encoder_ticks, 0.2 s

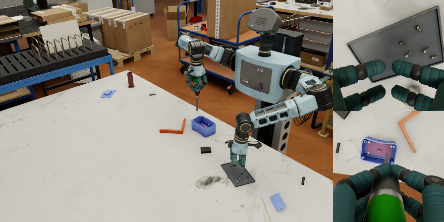R joints 121 40 -95 104 -63 100 -35, 416 -133 261, -2 -1 -100, 17 -98 1, 0, tips 21 -3 125, 19 8 128, -19 7 127, -19 -13 130. L joints 111 46 -125 95 -75 65 87, 515 231 47, 5 -7 -100, 70 72 -2, 6, tips 19 11 109, 19 -11 109, -19 -11 109, -19 11 109. Torso joints 578. Base. Camera 1330 863 929, -50 -70 -51, -79 61 -6
3422,2499,972,3226,1333,3190,1651,0,21,-3,125,19,8,128,-19,7,127,-19,-13,130,3314,2575,624,3128,1195,2786,3038,6,19,11,109,19,-11,109,-19,-11,109,-19,11,109,578,0,0,2048

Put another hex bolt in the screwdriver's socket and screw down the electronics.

3425,2499,975,3221,1337,3196,1649,0,18,9,118,19,-21,108,-19,-21,107,-19,22,106,3295,2546,614,3049,1198,2810,3322,7,19,11,109,19,-12,109,-19,-11,109,-19,11,109,577,0,0,2048
